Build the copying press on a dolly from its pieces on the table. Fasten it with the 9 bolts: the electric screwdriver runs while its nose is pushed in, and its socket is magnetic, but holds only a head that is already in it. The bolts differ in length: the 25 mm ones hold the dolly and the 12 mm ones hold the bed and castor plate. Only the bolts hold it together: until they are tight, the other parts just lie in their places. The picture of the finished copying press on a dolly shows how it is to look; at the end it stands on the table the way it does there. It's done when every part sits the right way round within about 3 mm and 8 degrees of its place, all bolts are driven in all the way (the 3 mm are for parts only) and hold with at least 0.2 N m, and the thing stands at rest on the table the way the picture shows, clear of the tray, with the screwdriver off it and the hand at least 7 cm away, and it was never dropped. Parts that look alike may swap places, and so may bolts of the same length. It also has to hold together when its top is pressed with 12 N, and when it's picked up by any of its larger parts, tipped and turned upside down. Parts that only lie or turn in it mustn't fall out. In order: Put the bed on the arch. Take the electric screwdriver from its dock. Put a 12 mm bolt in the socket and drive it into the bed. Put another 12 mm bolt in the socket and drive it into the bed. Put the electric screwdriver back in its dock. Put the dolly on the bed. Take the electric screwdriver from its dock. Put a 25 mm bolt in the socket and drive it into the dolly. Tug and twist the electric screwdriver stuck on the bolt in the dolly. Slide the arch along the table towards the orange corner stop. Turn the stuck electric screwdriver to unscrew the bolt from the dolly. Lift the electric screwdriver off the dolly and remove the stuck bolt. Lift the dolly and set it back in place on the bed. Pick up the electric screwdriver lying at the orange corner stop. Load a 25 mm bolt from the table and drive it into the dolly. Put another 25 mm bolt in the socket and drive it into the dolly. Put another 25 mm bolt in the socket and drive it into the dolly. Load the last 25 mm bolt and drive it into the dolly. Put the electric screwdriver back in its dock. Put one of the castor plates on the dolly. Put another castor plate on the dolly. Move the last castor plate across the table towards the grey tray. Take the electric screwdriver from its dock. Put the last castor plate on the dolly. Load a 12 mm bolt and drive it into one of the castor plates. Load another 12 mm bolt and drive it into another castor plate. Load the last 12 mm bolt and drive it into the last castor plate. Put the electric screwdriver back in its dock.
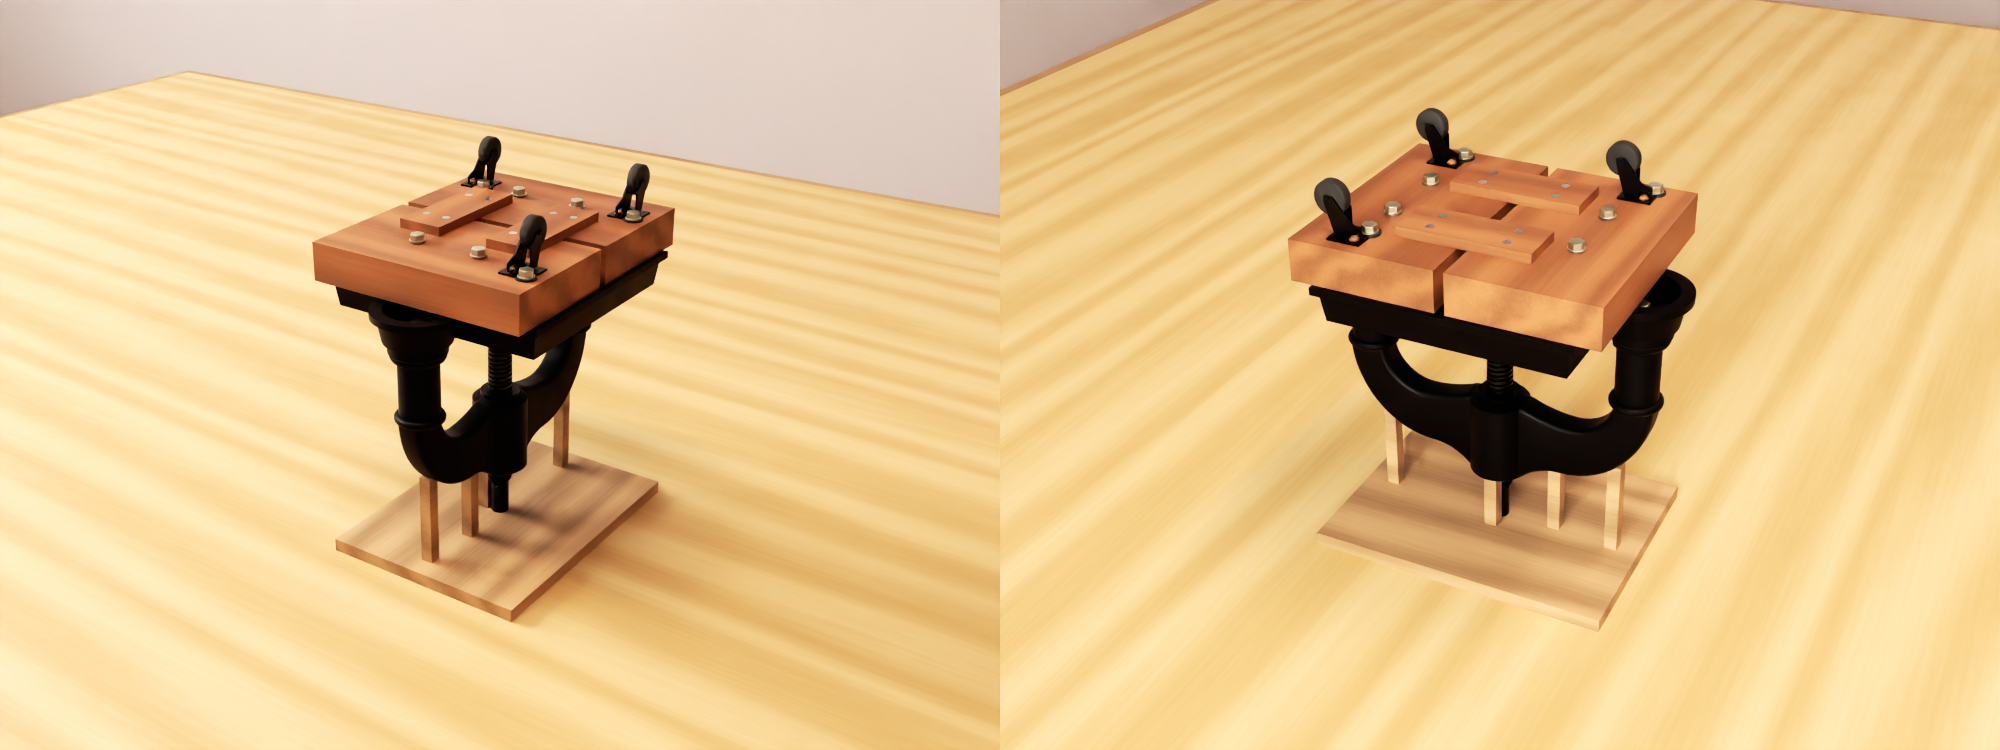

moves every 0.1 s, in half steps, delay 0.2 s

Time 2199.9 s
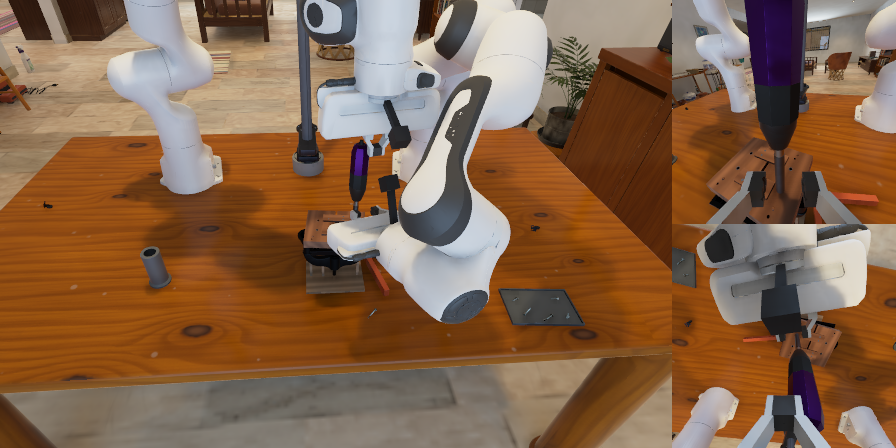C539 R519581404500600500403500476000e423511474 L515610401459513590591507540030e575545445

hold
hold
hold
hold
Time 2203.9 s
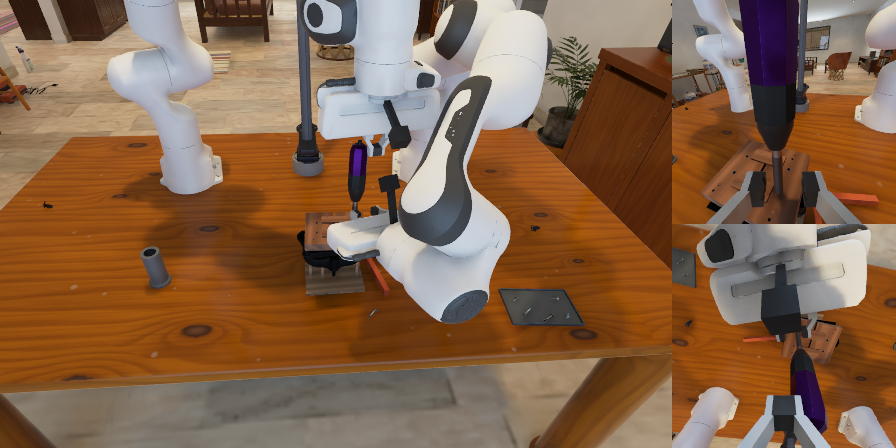C539 R519581404500600500403500476000e423511474 L515610401459513590591507540030e575545445

hold
R500500500500498500500
R500500500500494500500
R500500500500486500500
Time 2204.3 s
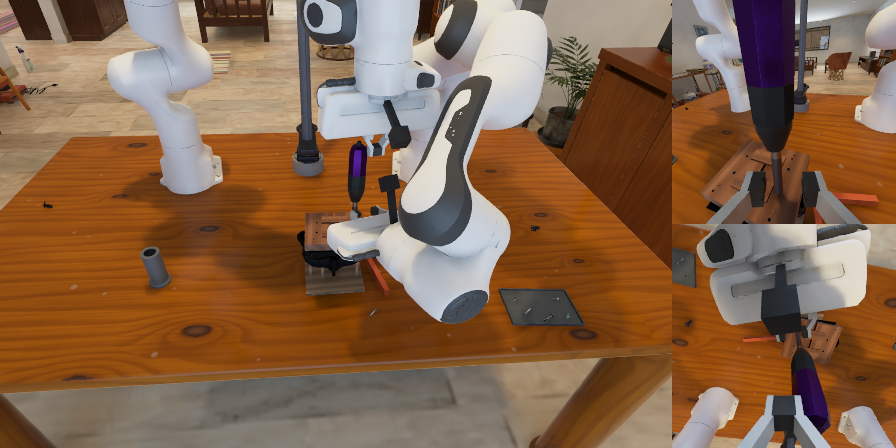C539 R519581404500600500403500476000e423511474 L515610401459513590591507540030e575545445

R499500499500478500500
R500500497500470500500
R500500497500466500500
R500500500500466500500
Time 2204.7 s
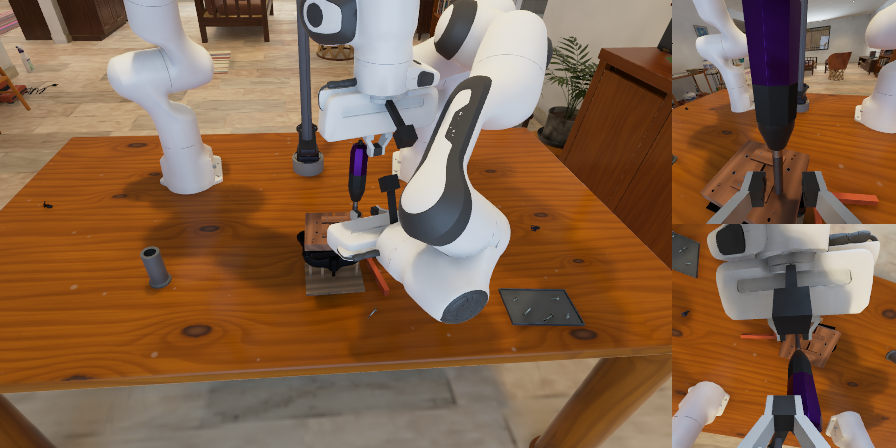C539 R519581404500600500408500460000e422511474 L515610401459513590591507540030e575545445

R499498501500466500500
R499500501500466500500
R499500499500466500500
R500500500500466500500
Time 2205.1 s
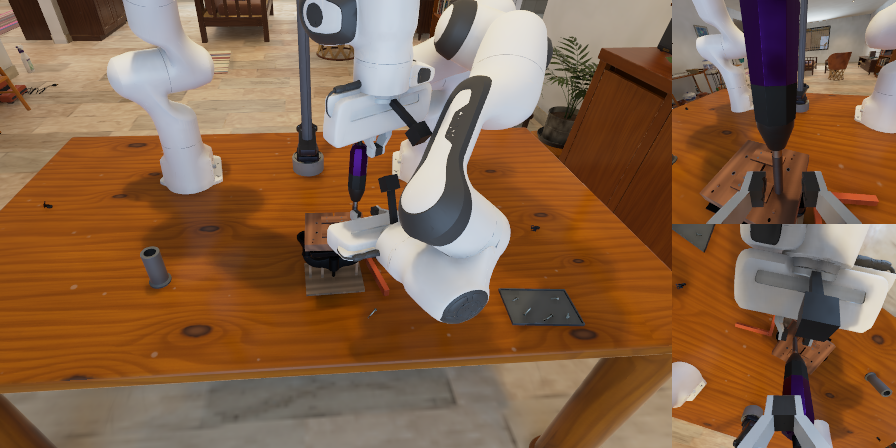C539 R519580404500600500420500440000e422511473 L515610401459513590591507540030e575545445

R500498500500466500500
R500500500500472500500
R499500499500480500500
R500502500500488500500
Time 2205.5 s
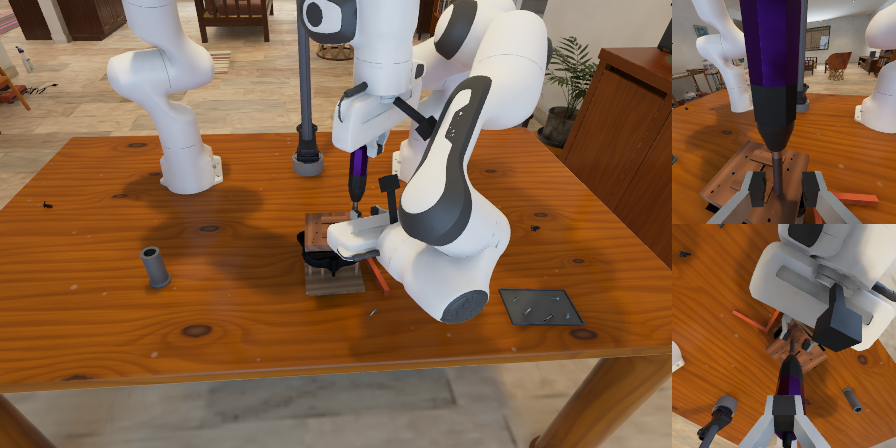C539 R519580404500600500438500421000e422511473 L515610401459513590591507540030e575545445

hold
hold
hold
hold
